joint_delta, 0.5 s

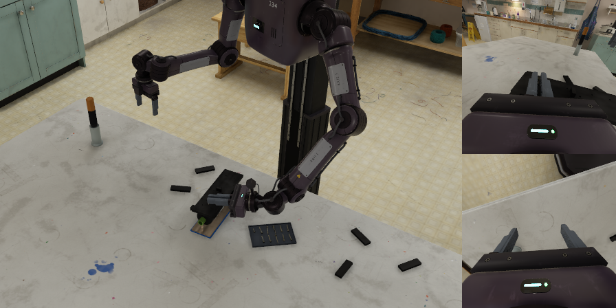R joints -1 11 6 96 61 -102 106, 404 -379 152, 1 -1 -100, -12 99 -1, 90. L joints 21 43 -77 61 27 43 -123, 505 181 116, 62 -78 -13, -78 -63 4, 6. Torso joints 889. Base. Camera 1302 1258 1332, -50 -62 -61, -78 62 1

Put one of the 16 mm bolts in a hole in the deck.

R501500500498500500500500 L498489503482501509500497 B500500500
